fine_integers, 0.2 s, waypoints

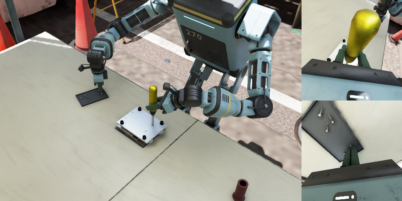R 514 -333 15, -1 1 -100, -66 -75 0, 2. L 550 51 169, 30 -81 -51, -94 -35 0, 35. Base. Camera 1340 746 1136, -56 -49 -67, -66 75 0
51395,-33333,1520,-29348,11070,149,180,54968,5109,16945,19045,-13319,10943,3483,0,0,0

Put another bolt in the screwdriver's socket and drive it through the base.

51520,-33310,2191,-29345,11058,167,0,54962,5105,16358,19122,-13372,10839,2525,0,0,0
